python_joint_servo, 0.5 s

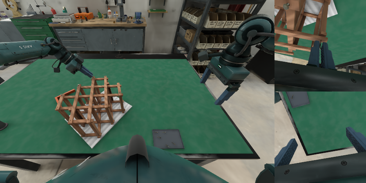R joints 116 65 -104 115 -77 94 -41, 398 -290 270, 0 0 -100, 100 0 0, 110. L joints 103 43 -122 59 -37 65 103, 605 279 196, 14 -52 -84, 97 24 1, 6. Torso joints 378. Base. Head 0 45. Camera 111 0 549, 71 0 -71, 0 -100 0
right.servo_j([2.022, 1.133, -1.822, 2.001, -1.338, 1.637, -0.723])
right.gripper.move(0.110)
left.servo_j([1.797, 0.744, -2.123, 1.027, -0.640, 1.128, 1.804])
left.gripper.move(0.006)
torso.move(0.378)
base.move(0.000, 0.000, 0.000)
head.move(0.000, 0.784)

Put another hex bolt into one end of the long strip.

right.servo_j([2.022, 1.132, -1.823, 2.002, -1.341, 1.639, -0.719])
left.servo_j([1.784, 0.743, -2.121, 1.022, -0.640, 1.122, 1.797])
left.gripper.move(0.000)
